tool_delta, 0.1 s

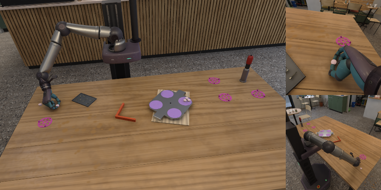R -611 876 996, 49 87 -7, -14 0 -99, 7, tips 17 31 107, 18 62 108, 7 44 66, -10 41 59, -22 41 54. Base. Camera 877, -3 62 78, 100 4 0

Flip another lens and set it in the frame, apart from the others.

R499501503500510500496t500501499i500496499m500500500r500500501l501500500 B500500500
